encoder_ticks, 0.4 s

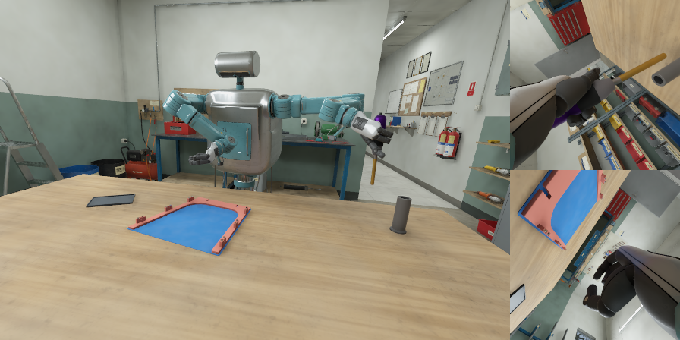R joints 101 -12 -127 108 22 -115 54, 483 -14 158, 69 -69 -19, 71 71 0, 5, tips 17 32 106, 18 62 108, 6 43 74. L joints 72 99 -69 116 19 -90 16, 361 690 289, -39 86 -33, -92 -39 8, 0, tips 66 -95 79, 21 -30 76, 5 -27 63. Torso joints 252. Base. Camera 1191 588 353, -89 -39 -24, -41 91 4
3201,1916,600,3276,2295,739,2657,5,17,32,106,18,62,108,6,43,74,2872,3176,1267,3367,2268,1019,2228,0,66,-95,79,21,-30,76,5,-27,63,252,0,0,2048

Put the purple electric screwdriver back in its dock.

3201,1916,600,3277,2295,738,2657,6,17,32,106,18,62,108,6,44,74,2862,3129,1281,3164,2275,1001,2248,0,64,-95,80,22,-30,67,5,-33,58,252,0,0,2048
